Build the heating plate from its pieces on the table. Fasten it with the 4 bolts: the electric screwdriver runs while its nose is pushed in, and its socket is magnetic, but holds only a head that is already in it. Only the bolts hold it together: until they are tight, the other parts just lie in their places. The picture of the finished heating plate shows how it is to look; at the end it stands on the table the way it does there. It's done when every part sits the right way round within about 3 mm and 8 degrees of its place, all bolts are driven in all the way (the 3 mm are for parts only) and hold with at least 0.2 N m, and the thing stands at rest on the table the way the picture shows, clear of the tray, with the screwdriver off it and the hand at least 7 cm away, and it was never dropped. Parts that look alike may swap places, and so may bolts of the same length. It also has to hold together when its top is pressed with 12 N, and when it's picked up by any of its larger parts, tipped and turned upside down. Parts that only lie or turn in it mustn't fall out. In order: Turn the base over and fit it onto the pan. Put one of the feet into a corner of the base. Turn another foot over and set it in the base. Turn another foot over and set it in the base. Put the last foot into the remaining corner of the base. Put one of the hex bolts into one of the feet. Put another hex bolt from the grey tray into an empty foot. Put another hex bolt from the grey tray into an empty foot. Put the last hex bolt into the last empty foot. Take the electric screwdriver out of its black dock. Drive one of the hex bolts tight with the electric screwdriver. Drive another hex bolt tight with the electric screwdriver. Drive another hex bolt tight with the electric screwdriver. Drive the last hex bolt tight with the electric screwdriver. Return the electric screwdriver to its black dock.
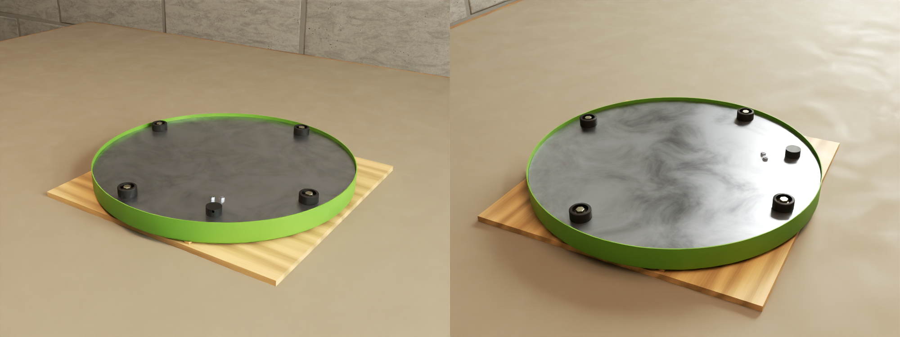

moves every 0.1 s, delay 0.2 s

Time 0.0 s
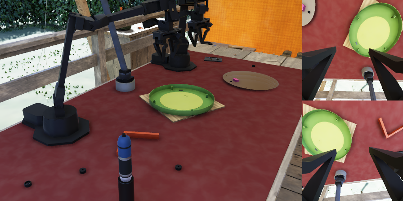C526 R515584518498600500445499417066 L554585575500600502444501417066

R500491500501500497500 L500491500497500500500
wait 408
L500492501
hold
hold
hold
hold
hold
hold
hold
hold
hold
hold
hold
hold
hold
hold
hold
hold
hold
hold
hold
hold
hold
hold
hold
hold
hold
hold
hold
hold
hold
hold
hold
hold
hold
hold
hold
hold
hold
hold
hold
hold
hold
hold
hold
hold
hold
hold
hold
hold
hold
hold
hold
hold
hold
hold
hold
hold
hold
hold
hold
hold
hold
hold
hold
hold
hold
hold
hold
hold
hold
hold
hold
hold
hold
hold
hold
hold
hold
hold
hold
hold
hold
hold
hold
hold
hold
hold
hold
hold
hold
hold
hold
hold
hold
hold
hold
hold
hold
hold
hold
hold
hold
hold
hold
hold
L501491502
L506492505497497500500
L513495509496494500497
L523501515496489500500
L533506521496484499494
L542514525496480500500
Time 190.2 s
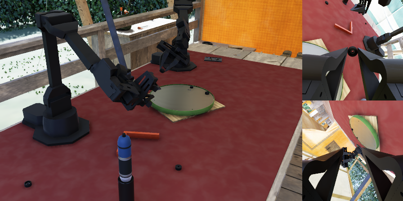C526 R506602477559535573444583505038 L511602534454557432418443508019

R517514465477496512500 L509500543518494487500
R517513466477496512500 L509500542518494488500
R517513465477496512500 L510500542518494489500
R517512464476496512504 L510500543518494489500
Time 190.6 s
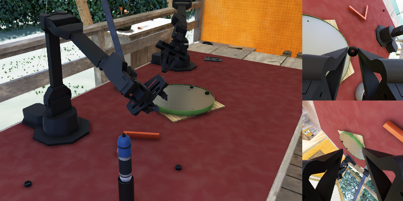C526 R510608466549559564432572485038 L514607547467577445412454488019

R517512464476496512500 L510500543518494489500
R517512464476496511500 L509501543518494489500
R517513464477496511497 L509501542519494490500
R517513463477496511500 L509504542519494490500
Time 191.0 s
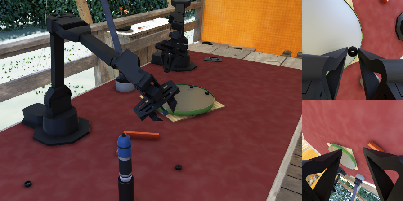C526 R514614455536580549423555467042 L518612560481591464409470472019

R517513463477497512500 L509508541520494490500
R517512463477497512500 L508513538519494491500
R517512464477496512500 L507517532516495492500
R517513465478496511500 L508523524512496494500
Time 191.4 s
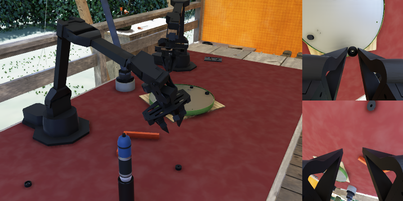C526 R518621444521593530418534454039 L521616573493599485409488460019

R515515469481497509500 L509525514508497496500
R511519474485498507500 L509524506
R506522481490499504500 L508520501
R502524486494500502500 L507515499
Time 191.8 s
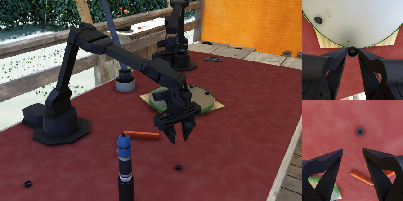C526 R522628434507599510417511446039 L524624581500600499410500455019

R500520490 L506510498
R497516492498501500500 L503505498
R497509493
R498504493
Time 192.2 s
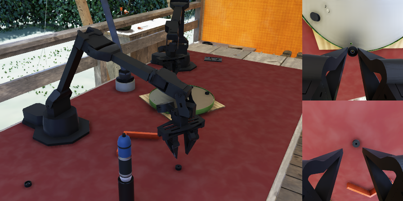C526 R522636430503600504417505445039 L525630581500600500411500454019

hold
hold
hold
hold
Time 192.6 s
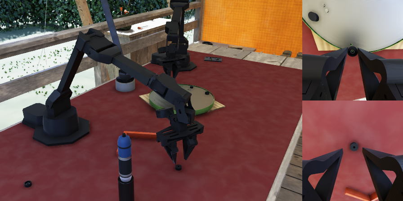C526 R521639429503600504416504445039 L525630581500600500411500454019

hold
hold
hold
hold
hold
hold
hold
hold
L502497498
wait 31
R501496497 L502497498
R501497497 L503499498
R501499497 L503502498
R500502496 L504506498
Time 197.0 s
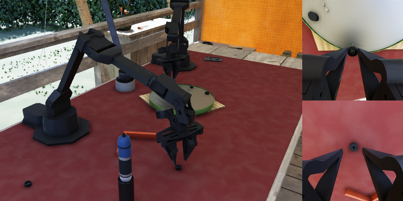C526 R521640429503600504416504445039 L525631581500600500411500454019

R500505496 L504509497
R499506496 L505511497
R499505496 L505510497
R500504496 L504509498
